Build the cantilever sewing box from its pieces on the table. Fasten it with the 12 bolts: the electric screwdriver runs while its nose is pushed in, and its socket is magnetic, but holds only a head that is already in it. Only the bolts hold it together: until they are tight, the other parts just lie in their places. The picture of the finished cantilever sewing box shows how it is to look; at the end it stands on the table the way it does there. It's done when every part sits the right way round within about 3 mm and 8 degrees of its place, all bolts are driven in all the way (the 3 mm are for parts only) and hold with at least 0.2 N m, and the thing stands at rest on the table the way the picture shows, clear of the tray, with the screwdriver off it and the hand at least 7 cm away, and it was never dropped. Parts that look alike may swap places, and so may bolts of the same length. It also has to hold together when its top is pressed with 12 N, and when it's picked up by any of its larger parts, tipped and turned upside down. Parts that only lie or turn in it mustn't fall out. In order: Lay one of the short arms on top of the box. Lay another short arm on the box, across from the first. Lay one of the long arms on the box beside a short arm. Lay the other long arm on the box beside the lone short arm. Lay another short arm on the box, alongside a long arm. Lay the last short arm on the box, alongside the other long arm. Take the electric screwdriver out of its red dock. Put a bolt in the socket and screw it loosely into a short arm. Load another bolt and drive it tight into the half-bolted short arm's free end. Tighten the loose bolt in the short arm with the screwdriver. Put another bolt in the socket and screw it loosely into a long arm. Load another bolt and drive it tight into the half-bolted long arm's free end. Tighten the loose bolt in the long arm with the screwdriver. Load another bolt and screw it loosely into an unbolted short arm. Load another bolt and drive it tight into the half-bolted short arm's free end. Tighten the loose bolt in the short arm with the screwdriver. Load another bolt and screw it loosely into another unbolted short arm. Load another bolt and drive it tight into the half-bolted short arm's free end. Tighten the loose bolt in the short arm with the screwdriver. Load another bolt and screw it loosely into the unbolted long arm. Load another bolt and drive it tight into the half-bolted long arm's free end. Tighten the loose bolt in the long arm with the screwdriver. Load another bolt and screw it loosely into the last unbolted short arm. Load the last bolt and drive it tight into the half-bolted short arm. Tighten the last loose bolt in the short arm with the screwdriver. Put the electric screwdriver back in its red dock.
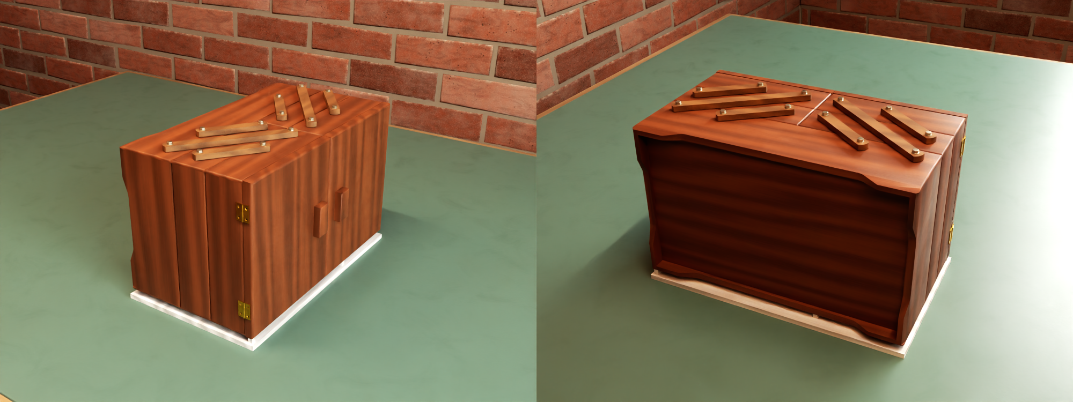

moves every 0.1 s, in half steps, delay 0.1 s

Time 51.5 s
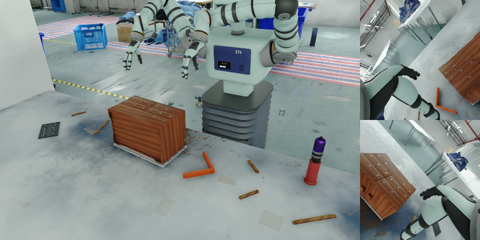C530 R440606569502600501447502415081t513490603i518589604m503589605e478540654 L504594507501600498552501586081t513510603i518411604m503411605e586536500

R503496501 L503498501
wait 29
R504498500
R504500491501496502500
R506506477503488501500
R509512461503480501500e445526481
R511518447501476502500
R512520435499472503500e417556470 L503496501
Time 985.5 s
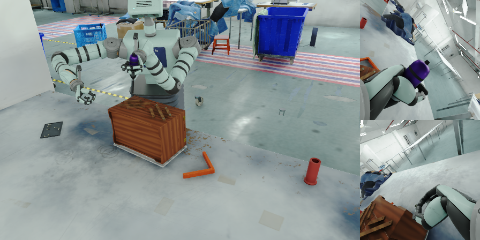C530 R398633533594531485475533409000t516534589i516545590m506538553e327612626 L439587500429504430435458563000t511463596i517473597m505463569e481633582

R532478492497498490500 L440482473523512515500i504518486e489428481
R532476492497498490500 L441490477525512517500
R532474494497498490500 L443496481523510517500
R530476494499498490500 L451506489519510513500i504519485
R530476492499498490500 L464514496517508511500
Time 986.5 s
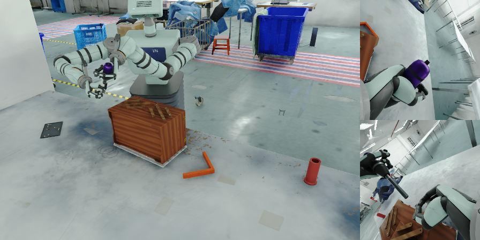C530 R413623528598514488484535408000t516534589i516545590m506538553e333614617 L416591493419507441454430555000t511463596i517473598m505463569e475618580

hold
hold
hold
hold
hold
hold
hold
hold
hold
hold
hold
hold
hold
hold
Li504519485
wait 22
L502496506
L500498506e510500495
Re504498496 L498502508
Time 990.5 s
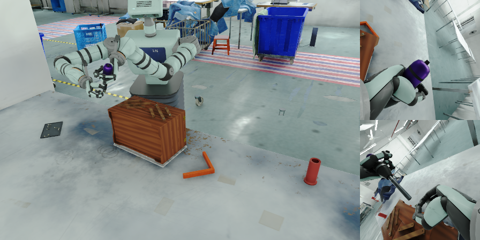C530 R413622528598514488484535408000t516534589i516545590m506538553e333614617 L416592493419507441454430555000t511463596i517473597m505463569e475619580

R504496502 L499504512
L499502512
L501506510
hold
hold
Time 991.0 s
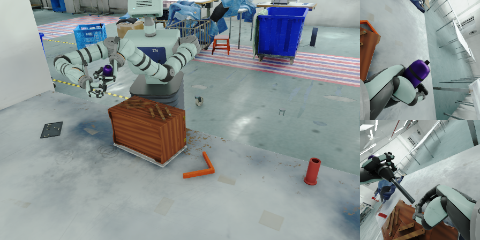C530 R413622528598514488484535408000t516534589i516545590m506538553e333614617 L415594495419507441454430555000t511463596i517473597m505463569e475621581

hold
R504494504
hold
R502496504
hold
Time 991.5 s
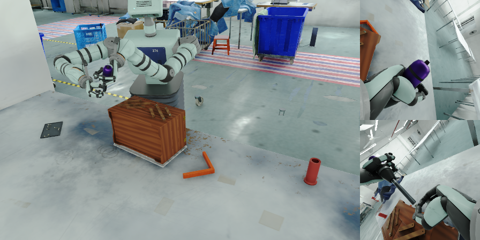C530 R413622528598514488484535408000t516534589i516545590m506538553e333613617 L415594495419507441454430555000t511463596i517473597m505463569e475621581

hold
Li504518486
hold
hold
Li504519485
hold
hold
hold
hold
hold
hold
hold
hold
hold
hold
Li504519484
hold
hold
hold
Li504519485
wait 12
Li504519484
hold
hold
hold
Ri502492495 L502496506i504519485
Rt501510493 L500498506e508498494
L500500506
L502500506
L502498506
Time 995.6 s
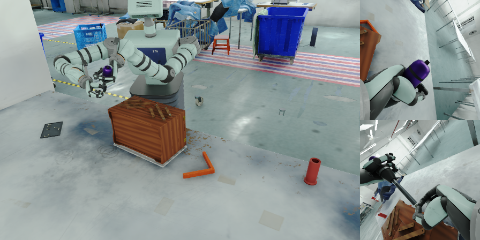C530 R413622528598514488484535408000t515534589i516545590m506538553e333614617 L414594496419507441454430555000t511463596i517473598m505463569e476622580

L502500506
hold
L502496506
L502494508
L501492510
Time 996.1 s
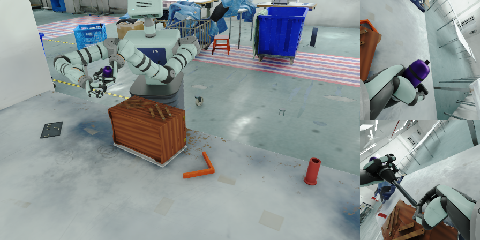C530 R413622528598514488484535408000t515534589i516545590m506538553e333614617 L414595496419507442454430555000t511463596i517473598m505463569e476622580

L501490510
L503490510
L502494508500500500500
L502496504
Li504519484
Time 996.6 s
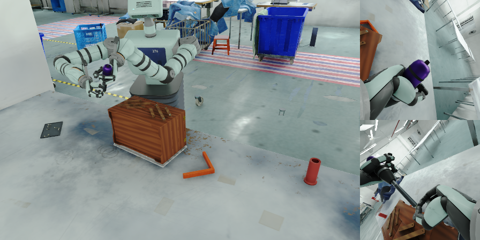C530 R413622528598514488484535408000t515534589i516545590m506538553e332614617 L414594497419507442454431556000t511463596i517473598m505463569e476622580

hold
hold
hold
hold
Li504519485
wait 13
Li504519484
hold
hold
Rt503510493 L503490510496500498500
L499480520486498493500
L496474528475496489500
